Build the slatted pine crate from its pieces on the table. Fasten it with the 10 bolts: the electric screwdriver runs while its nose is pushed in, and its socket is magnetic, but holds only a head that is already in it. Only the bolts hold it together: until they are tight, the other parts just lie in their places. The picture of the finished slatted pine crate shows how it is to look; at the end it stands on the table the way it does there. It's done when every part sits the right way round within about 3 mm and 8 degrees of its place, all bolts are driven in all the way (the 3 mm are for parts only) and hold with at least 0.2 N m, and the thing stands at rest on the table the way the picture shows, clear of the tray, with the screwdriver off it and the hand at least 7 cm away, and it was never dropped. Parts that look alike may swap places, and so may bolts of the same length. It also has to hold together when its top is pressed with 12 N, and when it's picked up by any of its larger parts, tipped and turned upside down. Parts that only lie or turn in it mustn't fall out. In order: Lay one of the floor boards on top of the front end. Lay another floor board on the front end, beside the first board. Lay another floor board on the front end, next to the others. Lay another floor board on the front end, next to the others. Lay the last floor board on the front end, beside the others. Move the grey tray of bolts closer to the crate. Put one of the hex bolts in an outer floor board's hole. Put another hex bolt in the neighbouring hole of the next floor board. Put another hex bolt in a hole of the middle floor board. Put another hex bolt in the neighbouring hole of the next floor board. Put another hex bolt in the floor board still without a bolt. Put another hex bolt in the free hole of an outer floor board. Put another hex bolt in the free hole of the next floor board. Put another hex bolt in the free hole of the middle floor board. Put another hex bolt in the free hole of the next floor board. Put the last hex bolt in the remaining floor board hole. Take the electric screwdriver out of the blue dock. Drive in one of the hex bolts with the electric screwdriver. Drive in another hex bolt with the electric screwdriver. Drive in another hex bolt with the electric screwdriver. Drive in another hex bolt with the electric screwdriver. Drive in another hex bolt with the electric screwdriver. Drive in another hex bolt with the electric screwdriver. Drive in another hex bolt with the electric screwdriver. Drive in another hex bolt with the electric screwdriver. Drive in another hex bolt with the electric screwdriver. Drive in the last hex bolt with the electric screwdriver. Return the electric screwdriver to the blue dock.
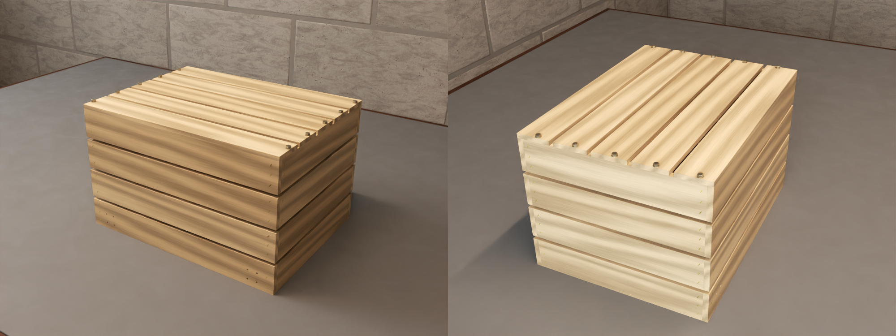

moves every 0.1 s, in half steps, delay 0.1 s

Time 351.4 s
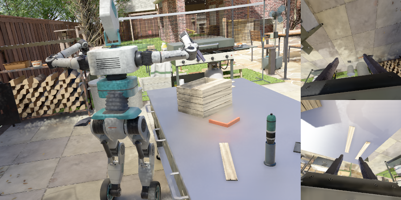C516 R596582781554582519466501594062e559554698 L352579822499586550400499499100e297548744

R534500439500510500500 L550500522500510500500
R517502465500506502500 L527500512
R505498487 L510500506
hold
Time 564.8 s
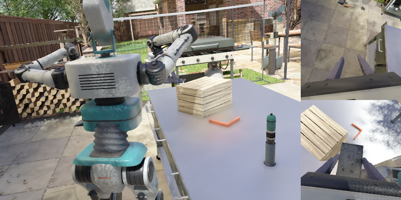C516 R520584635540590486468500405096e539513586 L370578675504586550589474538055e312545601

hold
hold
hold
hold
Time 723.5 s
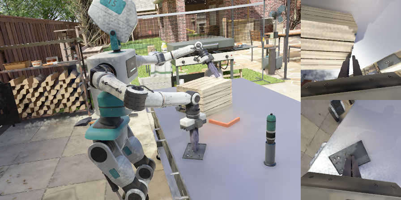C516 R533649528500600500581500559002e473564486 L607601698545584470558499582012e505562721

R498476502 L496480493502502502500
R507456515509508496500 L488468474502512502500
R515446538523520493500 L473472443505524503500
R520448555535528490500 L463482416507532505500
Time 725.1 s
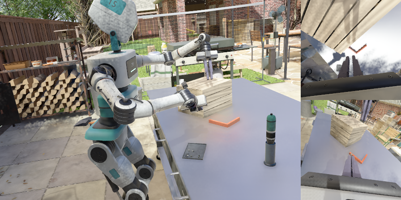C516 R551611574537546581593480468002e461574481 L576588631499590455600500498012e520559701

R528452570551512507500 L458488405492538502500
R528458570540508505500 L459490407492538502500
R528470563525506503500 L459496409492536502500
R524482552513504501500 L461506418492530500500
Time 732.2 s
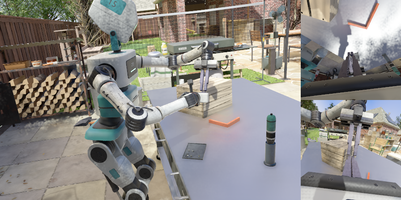C516 R560599596544516589590500456002e469588493 L558594595477585453590499456012e527564678

L500498500500500500500
hold
L500500500
hold
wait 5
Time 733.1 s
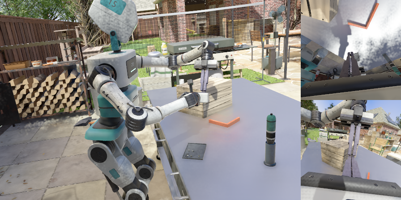C516 R560599596544516589590500456002e469588493 L558594595477585453590499456006e527564678

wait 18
R500500500500500500514
hold
hold
hold
R500500498 L500498500
R493502485 L503482503500498500500
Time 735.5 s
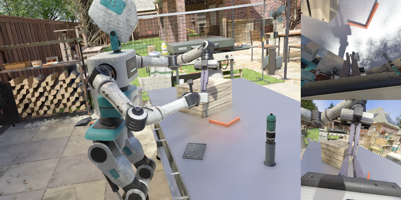C516 R560600596544516589590500456016e469588493 L558594595477585453590499456006e527564678

R484506467498500500500 L507466511502494500500
R477516444485500507500 L523468538506482499500
R473528426471500515500 L540482569510468500500
R474538420459500519500 L552492587511458502500
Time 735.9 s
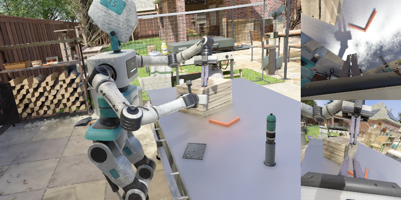C516 R556602587543525587590499455016e465585488 L562588600483587453594500465006e527561680

R475544415452498523493 L555498590510456500500
R476546411448498524500e501416477 L555500590510456500500
R476546409446500524500 L553500593510456500500
R474544410446500524500 L553500593508454498500
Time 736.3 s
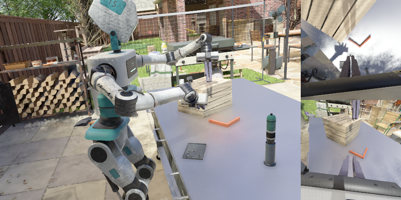C516 R550612568536560571590498456007e463567480 L574588620497590457600502498006e524558692

R473542408448500526500 L553500591507454496500
R473540406448498526500 L555498590505454497500
R473538406446498526500 L555498592503454497500
R473536406446498526500 L556498594501454496500
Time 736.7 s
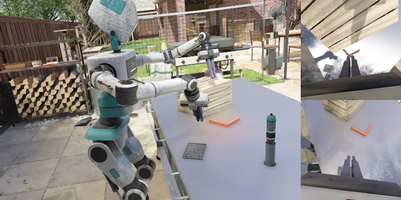C516 R545621547521588541590498457007e465557480 L586588641514592463594500533006e520557702

R471536406446498526500e536470523 L555496592499456494500
R471536406446498526500 L555496592497456495500e483500526
R471534408448498526500e539482528 L556498594497454495500
R472536410450498525500 L556500594496454493500e486504520
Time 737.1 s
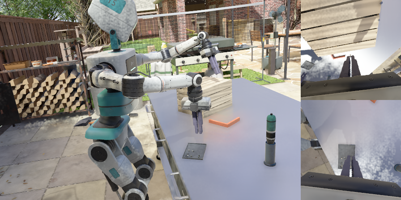C516 R538629526503600503591499458007e472551484 L598587662528591469577498563006e516555709

R475536415452498525500 L555494590494456491500
R477548435464498520500 L553508589494456491500
R487552462476498512500 L551514583494460493500
R494548483487500505500 L537526564494470493500
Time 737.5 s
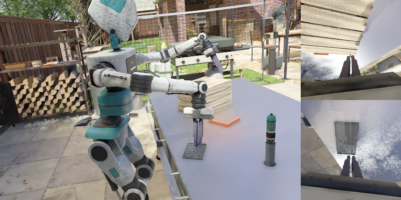C516 R533637510487595473591501459007e480551490 L610587682543587476552498586006e513556712

R499534494 L521540540495480495500
R498518500 L511542520499490496500
R500506500 L503534505
L498520500500500500500
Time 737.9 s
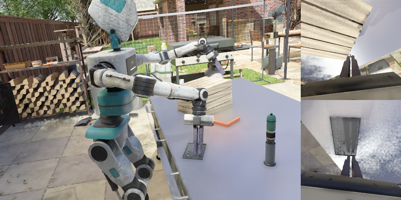C516 R533644508486594469591500459007e482554492 L615596690548585480540498592006e511559715

hold
hold
hold
hold
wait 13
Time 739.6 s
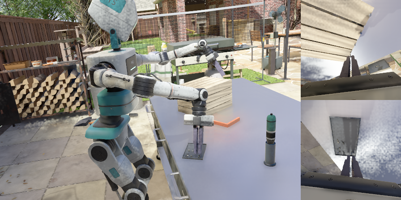C516 R533644508486594470591500459007e482554492 L615597690548585480540499592006e511560715

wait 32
L500502500500498498500
L502506500
L502510502500500498500
L500510500
L500510500
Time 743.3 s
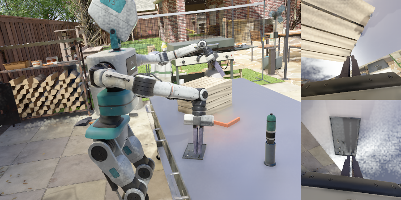C516 R533644508486594470591500459007e482554492 L615598690549585480540499592006e510561715

L500510500
L500510500
L500510500
L500508500
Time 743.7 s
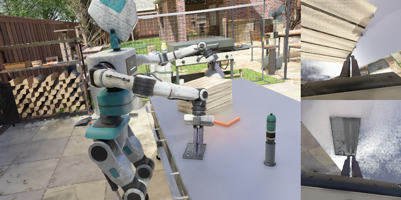C516 R533644508486594470591500459007e482554492 L615601690550585480540499592006e510562716

L502508500
L500512500
L500514500500500500500
hold
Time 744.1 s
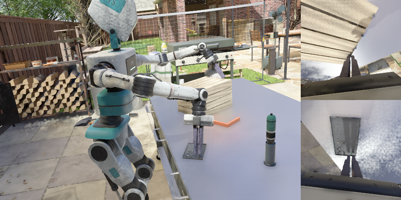C516 R533643508486594470591500459007e482554492 L615601690550584480540499592006e509562716

L498514502
hold
L500514502
hold
L500516502
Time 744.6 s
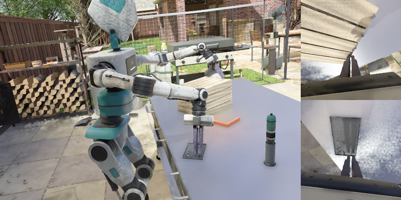C516 R533644508486594470591500459007e482554492 L615601690551584479540499592006e509562716

hold
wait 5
Le501514496
hold
hold
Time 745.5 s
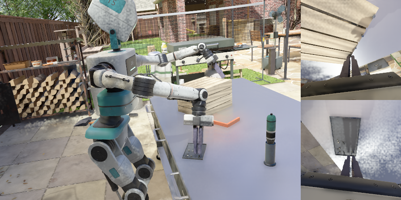C516 R533644508486594470591500459007e482555492 L615601690551584479540499592006e509564716

hold
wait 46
R502508500 L500514500
R502518500500502502500 L500510500
R502522500
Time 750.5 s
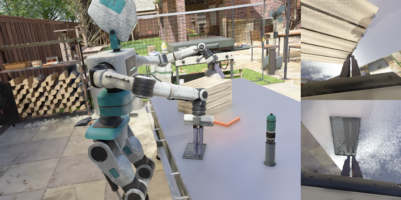C516 R533644508486594470591500459007e482555492 L615601690551584479540499592006e509564716

R500518500
R500514498
R502512500
R502510502
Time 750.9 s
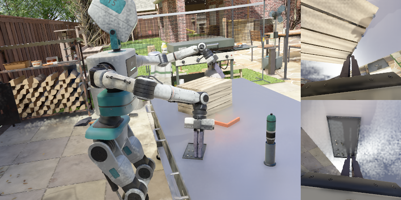C516 R533648508485594470591501458007e482557493 L615601690550584480540499592006e509563716

hold
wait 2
R500504500500500500493 L500510500500500502514
L500510500500500502506
hold
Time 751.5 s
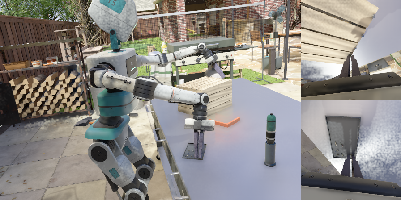C516 R533649508485594470591501458007e483558494 L615601690550584480540499592006e509563716

hold
L500508498
hold
hold
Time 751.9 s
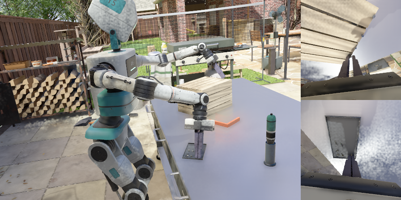C516 R533649508485594470591501458002e483557494 L615601690550584480540499592012e510563716

hold
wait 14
R500488502 L500494498
R501470504502500500500 L496478493500504502500
R508454525511500493500 L482468467503516503500
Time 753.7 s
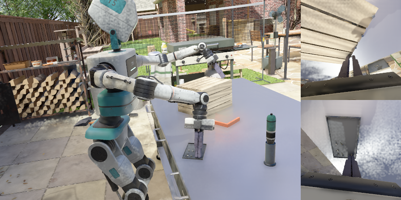C516 R533647508485594470591501458002e482557493 L615600689549584480540499592012e510563715

R513446548522502489500 L464472438507530505500
R520448571533502484500 L454482422510540506500
R525452585541500481500 L451486417510544508500
R526454590543500480500e475490479 L448486413508546508500
